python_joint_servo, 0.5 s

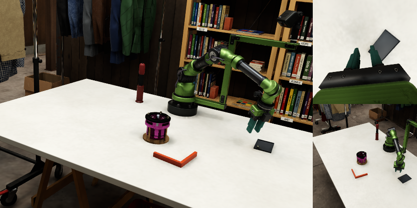R joints -49 52 22 62 -44 102 -11, 229 434 89, -20 -22 -96, -74 68 0, 32. Camera 1676 620 633, -86 -40 -32, -45 89 9
arm.servo_j([-0.861, 0.912, 0.381, 1.085, -0.766, 1.786, -0.189])
arm.gripper.move(0.032)

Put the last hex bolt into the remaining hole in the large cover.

arm.servo_j([-0.916, 0.966, 0.401, 1.074, -0.781, 1.632, -0.192])
